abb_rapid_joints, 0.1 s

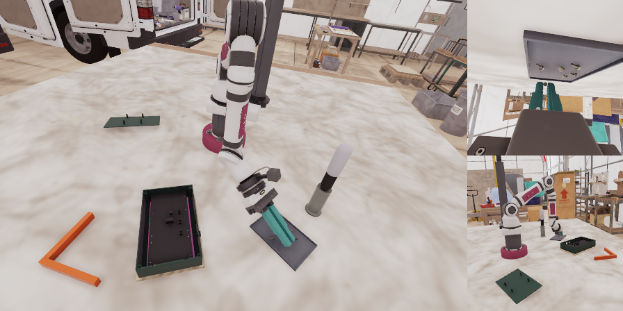R joints -17 54 125 118 66 -17, 383 263 793, 42 73 -54, -87 50 0, 6. Camera 697 155 1258, -78 -12 -62, -23 97 10
MoveAbsJ [-16.9,53.6,125.4,118.2,66.2,-17.0], vmax, fine, tool0;
g_MoveTo 6.1;

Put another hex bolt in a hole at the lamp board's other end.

MoveAbsJ [-13.4,53.1,124.6,112.0,66.6,-13.2], vmax, fine, tool0;
g_MoveTo 0.1;
